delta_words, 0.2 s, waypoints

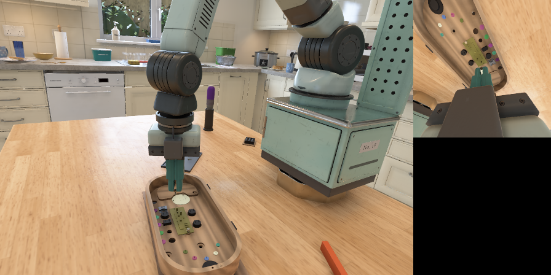R -46 272 454, 3 100 4, -100 3 -2, 5. Camera 370, 2 35 94, 100 -7 0

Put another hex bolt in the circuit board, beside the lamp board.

R down 15 near 4 tipnear 1 ccw 3 tipleft 1 open 1
